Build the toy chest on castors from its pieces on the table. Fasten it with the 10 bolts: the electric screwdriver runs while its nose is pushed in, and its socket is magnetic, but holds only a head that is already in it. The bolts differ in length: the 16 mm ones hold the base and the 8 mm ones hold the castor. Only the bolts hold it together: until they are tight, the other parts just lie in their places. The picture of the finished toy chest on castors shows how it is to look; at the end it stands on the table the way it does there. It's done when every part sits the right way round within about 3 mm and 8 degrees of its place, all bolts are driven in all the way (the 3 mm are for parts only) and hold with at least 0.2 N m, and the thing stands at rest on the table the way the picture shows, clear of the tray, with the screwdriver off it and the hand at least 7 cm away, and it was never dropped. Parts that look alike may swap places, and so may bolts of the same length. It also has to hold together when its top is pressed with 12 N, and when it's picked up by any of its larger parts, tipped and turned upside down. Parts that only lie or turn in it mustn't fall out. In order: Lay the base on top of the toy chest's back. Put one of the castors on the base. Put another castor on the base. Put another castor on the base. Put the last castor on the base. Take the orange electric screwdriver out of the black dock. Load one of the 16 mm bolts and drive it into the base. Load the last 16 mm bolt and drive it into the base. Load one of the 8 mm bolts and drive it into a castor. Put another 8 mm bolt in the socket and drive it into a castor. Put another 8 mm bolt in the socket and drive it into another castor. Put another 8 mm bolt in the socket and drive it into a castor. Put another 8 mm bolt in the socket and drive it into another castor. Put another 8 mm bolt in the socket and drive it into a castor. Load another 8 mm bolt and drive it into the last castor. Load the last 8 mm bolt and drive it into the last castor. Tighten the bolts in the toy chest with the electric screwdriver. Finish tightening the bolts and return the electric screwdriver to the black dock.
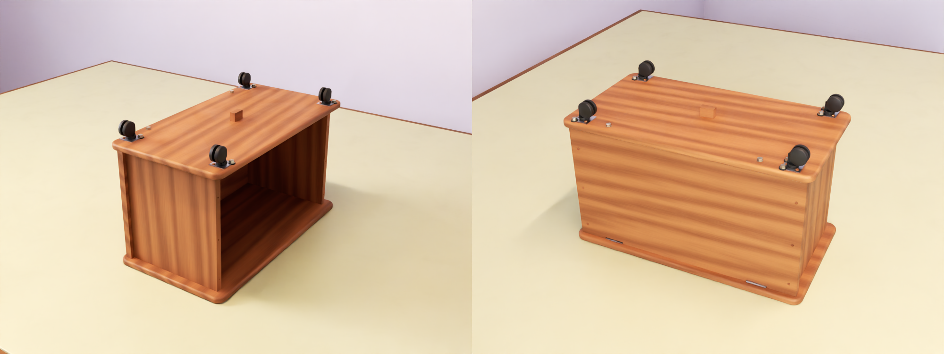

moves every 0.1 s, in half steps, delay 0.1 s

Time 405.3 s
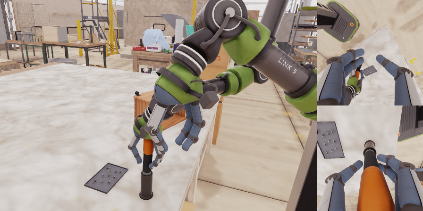C522 R495611404499600497594500467030t500475645i512524646m488520646e585540444 L510560346499600502412500452026t500522645i512479646m488479647e604542346

Rm500495500
Rm500495500
Rt500504499i500497499m500497499
Rt500513496i500490497m500491496
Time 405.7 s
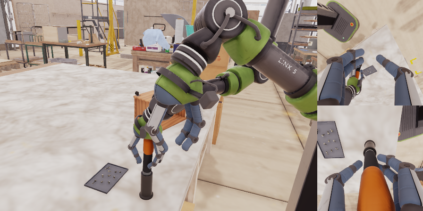C522 R495611404499600497594500467028t500474645i512524647m488516647e585540444 L510560346498600502412500452026t500522645i512479646m488479647e604542346

Rt500520492i500484495m500485493
Rt500518492i500485495m500485493
R503504505t500517494i500484495m500484494
hold
Rt500516494i500483495m500485494
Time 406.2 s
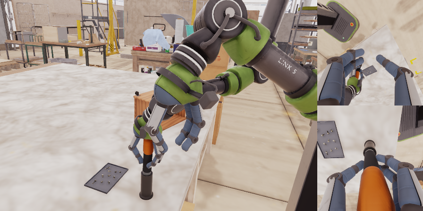C522 R495611404499600496594500467018t500482644i512521646m488513646e585540444 L510560346499600502412500452026t500522645i512479646m488479647e604542346

hold
hold
hold
hold
Ri500483494
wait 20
Ri500483493
hold
hold
hold
hold
hold
hold
hold
hold
hold
hold
hold
Rm500486494
hold
hold
Rt500515494i500483494
Rt500507498i500492498m500493498
Rt500499500i500500501m500501500
Rt500498500i500502500m500502500
R505504505t500497500i500503500m500503500
Rt500497500i500503500m500503500
R506502503t500493501i500506500m500512500
Rt500495501i500504500m500514500
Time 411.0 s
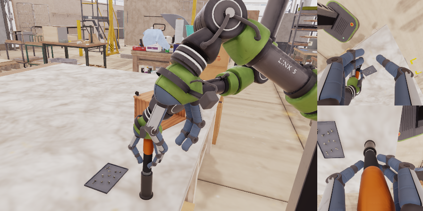C522 R495611404499600496594500467025t500478644i512524646m488516646e585540445 L510560346499600502412500452026t500522645i512479646m488479647e604542346

Rt500496501
R504506503t500497501m500504500
hold
hold
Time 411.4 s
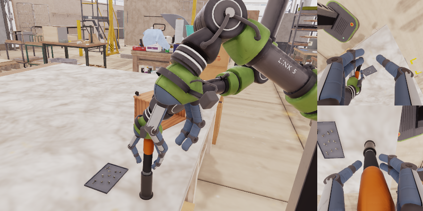C522 R495611404499600497594500467039t500472645i512528647m488529646e585540445 L510560346499600502412500452026t500522645i512479646m488479647e604542346

R504504503
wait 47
R504500503t500496500i500504500m500503500
R504490501
R504484501502500500500t500495500i500505500m500504500
R508484502509500504500t500497500i500503500
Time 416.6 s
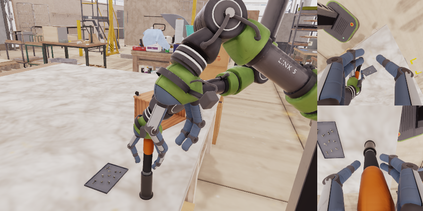C522 R495610404499600497594500467044t500469646i512530647m488530646e585540445 L510560346499600502412500452026t500522645i512479646m488479647e604542346

R512488502513500505500
R510494502511500504500
R506496501
hold
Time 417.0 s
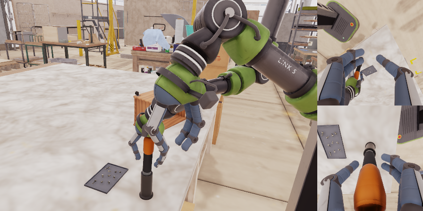C522 R497608404497600503594503467050t500466646i512533647m488533646e586540444 L510560346499600502412500452026t500522645i512479646m488479647e604542346

hold
hold
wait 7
R504502503502500500500
R504502503502500498500
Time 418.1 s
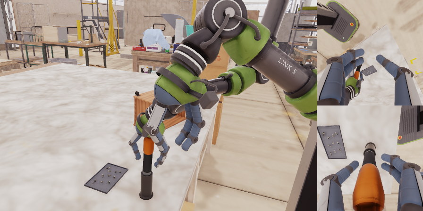C522 R497608404497600503594504467050t500466646i512533647m488533646e586540444 L510560346499600502412500452026t500522645i512479646m488479647e604542346

R502504500
R502506500
R502510502
R501510504
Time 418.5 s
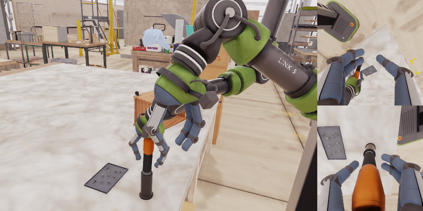C522 R497609404498600504594504467050t500466646i512533647m488533646e585540444 L510560346499600502412500452026t500522645i512479646m488479647e604542346

hold
R502502502
hold
hold
hold
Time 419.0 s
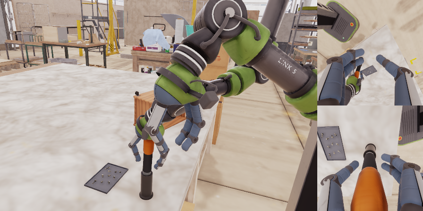C522 R497610405498600504594504467050t500466646i512533647m488533646e585540444 L510560346499600502412500452026t500522645i512479646m488479647e604542346

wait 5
Rt500503500i500498500m500498500
Rt500505500i500495500m500495500
R502500500t500505500
Rt500505500i500495500m500495500
R502502500500500502500t500502500i500499500m500499500
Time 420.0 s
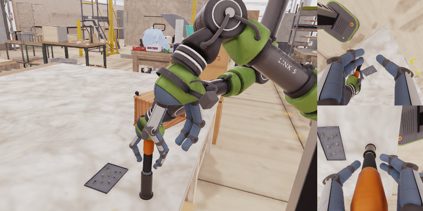C522 R497610405498600504594504467041t500470646i512529647m488529646e585540444 L510560346499600502412500452026t500522645i512479646m488479647e604542346

Rt500508498i500494499m500494499
Rt500516495i500488497m500488497
Rt500522492i500482495m500482495
Rt500519493
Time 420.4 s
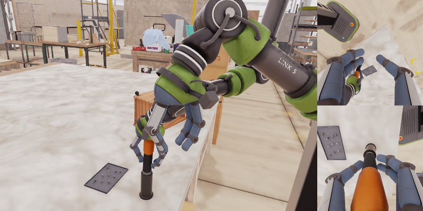C522 R496611405497600504594505467024t500478644i512520645m488520645e585540444 L510560346499600502412500452026t500522645i512479646m488479647e604542346

Rt500519493i500489497m500488497
R504504501t500519493i500489497
R504506501
R504510501
hold
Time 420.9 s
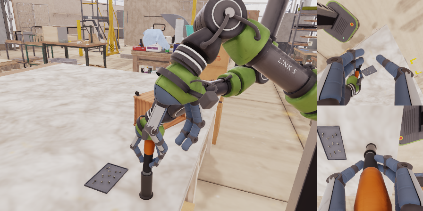C522 R496611405496600504594505467020t500480644i512517645m488517645e585540444 L510560346499600502412500452026t500522645i512479646m488479647e604542346

R504512501
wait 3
R506510501
Rm500488496
hold
hold
R506512501
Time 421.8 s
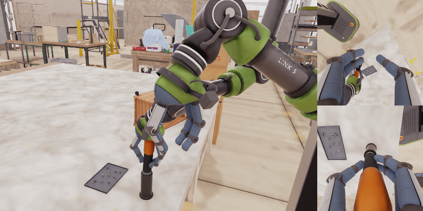C522 R496611405496600504594505467020t500480644i512517645m488517645e585540444 L510560346498600502412500452026t500522645i512479646m488479647e604542346

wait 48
R504502501
R504486501
R504464501
R504436499
R505414495i500488496m500487495
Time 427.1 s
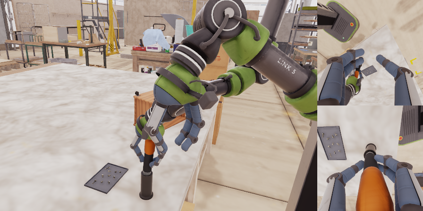C522 R496609405497600505594504467020t500481644i512518645m488518645e585540444 L509560346499600502412500452026t500522645i512479646m488479647e603542346

R505402493
R505402493
R505406495
R505422497
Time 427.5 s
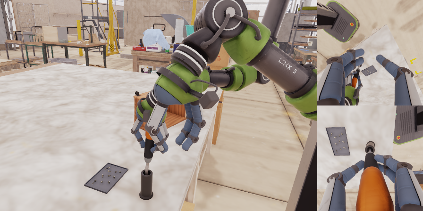C522 R497594404497600504594505467020t500481644i512518645m488518645e587540444 L510560346498600502412500452026t500522645i512479646m488479647e604542346

R505444497m500486495
R504466499
hold
hold
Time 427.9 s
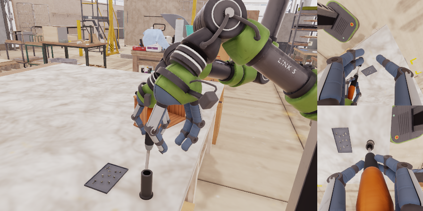C522 R497584403497600504594504467020t500481644i512518645m488518645e586540444 L510560346499600502412500452026t500522645i512479646m488479647e604542346

hold
hold
hold
hold
Rt500517493
hold
hold
hold
hold
hold
hold
hold
hold
hold
hold
hold
hold
hold
hold
hold
hold
hold
hold
hold
hold
Rm500486494
hold
hold
hold
hold
hold
hold
hold
hold
hold
hold
hold
hold
hold
hold
hold
Ri500487495
hold
hold
Rt500517494
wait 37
Lt500501500
Lt500509503i500491503m500491503
Lt500524505i500474505m500477504
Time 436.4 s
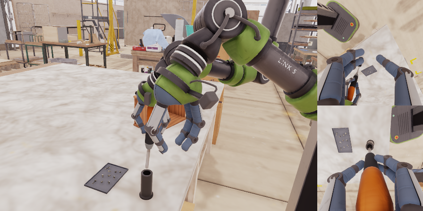C522 R497583403497600504594504467020t500481644i512518645m488518645e586540444 L510560346499600502412500452026t500522645i512479646m488479647e604542346

Lt500542502i500458502m500460502
Lt500541497i500458497m500461498
Lt500528495i500471495m500473496
Lt500514496i500486496m500483496
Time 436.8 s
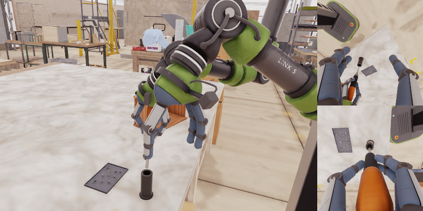C522 R497583403497600504594504467020t500481644i512518645m488518645e586540444 L510560346499600502412500452102t500561649i512440650m488443650e604542346

hold
hold
Lm500499500
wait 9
R502494500
R502488500
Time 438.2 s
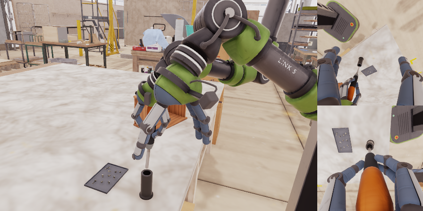C522 R497583403497600504594504467020t500481644i512518645m488518645e586540444 L510560346499600502412500452126t500575645i512426646m488426647e604542346

R499476504498500500500
R486458509496502499500
R468440518492506498500
R443422530484512497500
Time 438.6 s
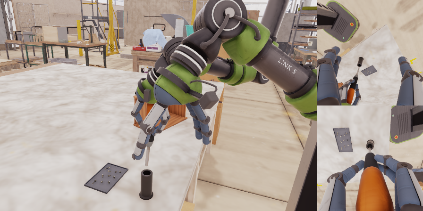C522 R497580403497600504594504467020t500481644i512518645m488518645e585540444 L510560346499600502412500452126t500575645i512426646m488426647e604542346

R425414542478516496500
R412408552474518495500
R410406556474518495500
R410406556473518495500
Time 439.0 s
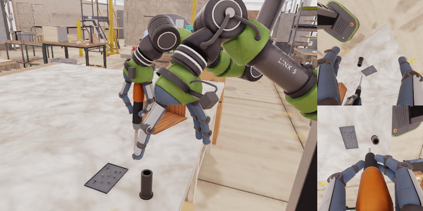C522 R485567409499600493591498459020t500481644i512518645m488518645e576537443 L510560346499600502412500452126t500575645i512426646m488426647e604542346

R410406554472518497500
R410406554472518497500
R410406556474518497500
R407406557474518495500
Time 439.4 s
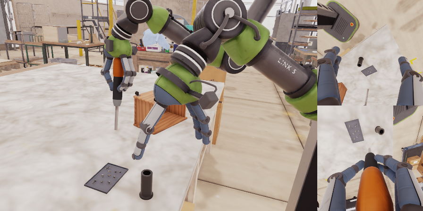C522 R469552418500597476586488451020t500481644i512518645m488518645e560531444 L510560346499600502412500452126t500575645i512426646m488426647e604542346

R408406555474518495500
R412412552474518497500
R421422548476516497500
R442440536482512499500
